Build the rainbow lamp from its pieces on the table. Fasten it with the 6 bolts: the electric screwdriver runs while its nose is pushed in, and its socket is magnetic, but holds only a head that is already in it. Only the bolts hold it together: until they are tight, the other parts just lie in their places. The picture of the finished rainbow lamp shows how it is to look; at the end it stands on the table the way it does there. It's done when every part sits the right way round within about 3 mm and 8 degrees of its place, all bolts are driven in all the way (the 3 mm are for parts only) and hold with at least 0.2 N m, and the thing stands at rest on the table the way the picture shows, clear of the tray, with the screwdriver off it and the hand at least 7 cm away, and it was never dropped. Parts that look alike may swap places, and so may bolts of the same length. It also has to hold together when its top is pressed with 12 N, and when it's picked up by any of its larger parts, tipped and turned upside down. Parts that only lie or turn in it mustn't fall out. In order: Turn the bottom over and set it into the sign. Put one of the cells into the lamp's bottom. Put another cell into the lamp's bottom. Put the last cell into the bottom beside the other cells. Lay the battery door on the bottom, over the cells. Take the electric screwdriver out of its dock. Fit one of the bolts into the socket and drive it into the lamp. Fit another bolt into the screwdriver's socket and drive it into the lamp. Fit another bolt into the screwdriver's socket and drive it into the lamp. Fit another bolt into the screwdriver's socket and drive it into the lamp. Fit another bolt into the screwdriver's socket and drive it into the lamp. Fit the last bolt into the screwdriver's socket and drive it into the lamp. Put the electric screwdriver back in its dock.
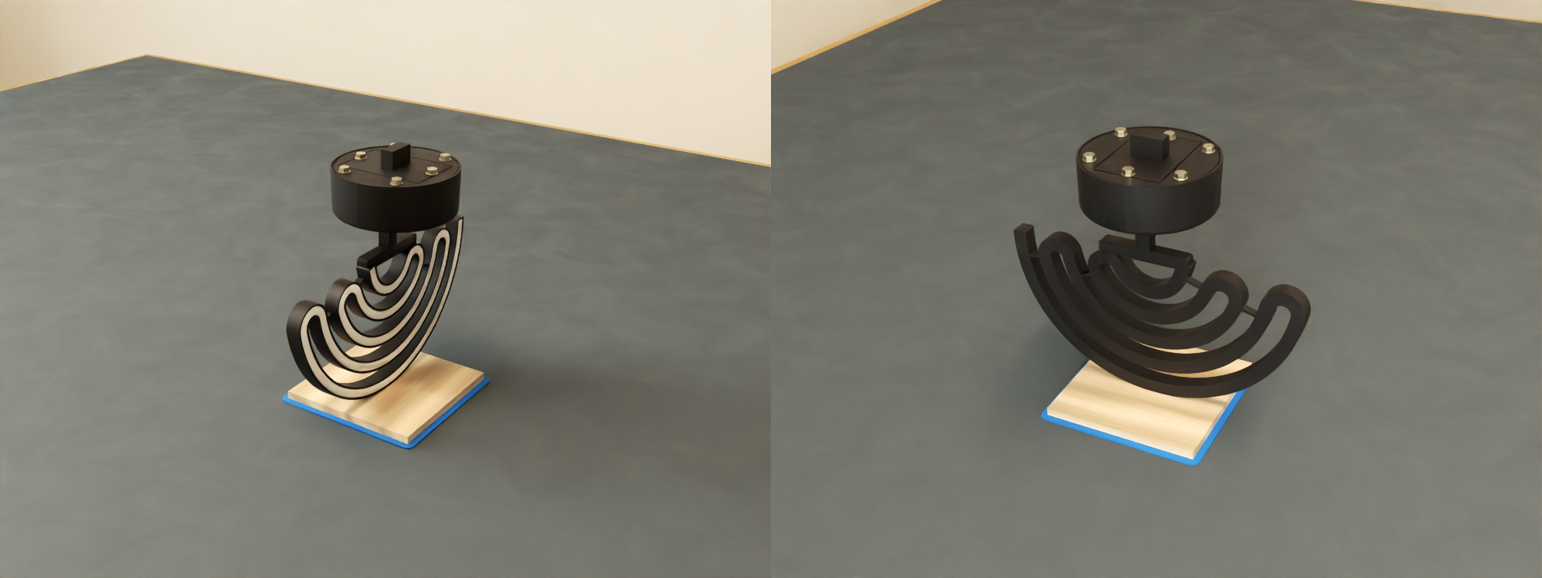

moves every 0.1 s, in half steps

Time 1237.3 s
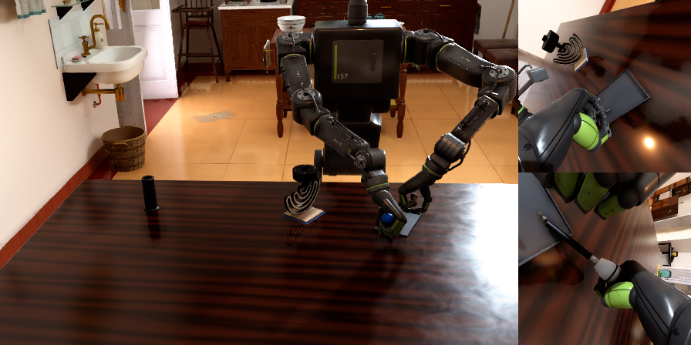C523 R573697578462586466588522459000t535563603i520537569m506535569r491531564l478530562e530626663 L603694612506597478589485457000t518458607i519449608m506456564r490457557l478458552e668613658

Li504517486
hold
hold
Li504518486
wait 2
Li504517486
Rm500511489 L497500505
L484516509
L474534513i504518486
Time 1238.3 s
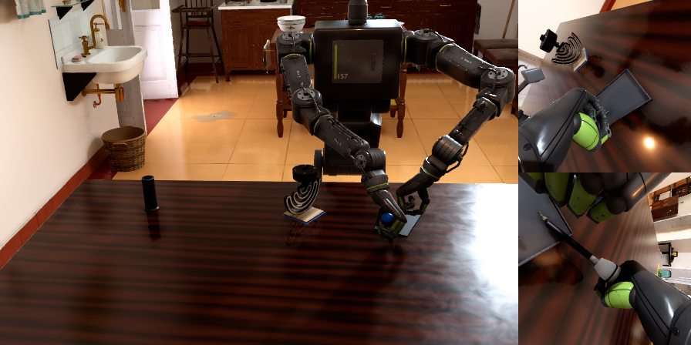C523 R573696578462586465588522459000t535563603i520537569m506535569r491531564l478530562e530626663 L601697613506597478589485457000t518458607i519449608m506456564r490457557l478458552e667614657

Ri500508488 L475540512
Rm499511489 L482536505
R500494507 L490526500i504517486e480514493
R501494508 L496514499
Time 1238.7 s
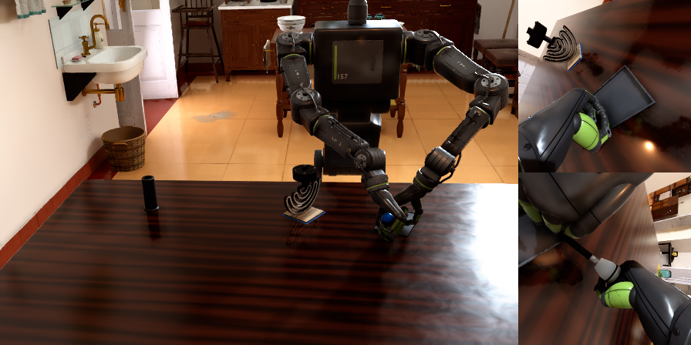C523 R573696579462586466588522459000t535563603i519537569m505535569r491531564l478530562e529626663 L598705613506597478589485457000t518458607i519449608m506456564r490457557l478458552e663619656

R500494510 L499506502
R502494511 L499504502i504518486
R502494511500502500500r500510491 L499502502
R500494510m500511489 Lt504479484i505519484
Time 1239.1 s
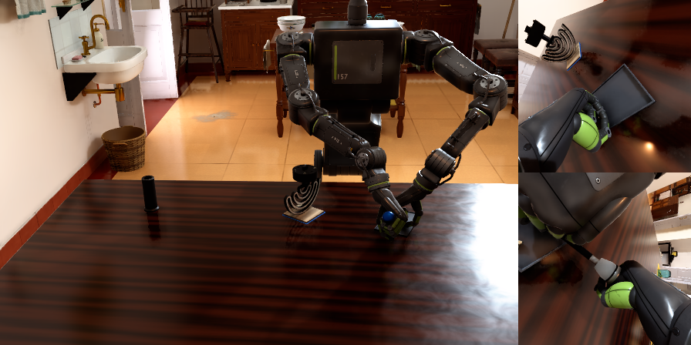C523 R574696580461586466588523458000t535564603i519537569m505535569r491531564l478530562e528626663 L598706613506597478589485457000t518458606i519449608m506456564r490457557l478458552e662619656

R501496508i501507487 Li504519485
R500498507l500508485
R500498507
Rr499510491 Lt503480485i504518485
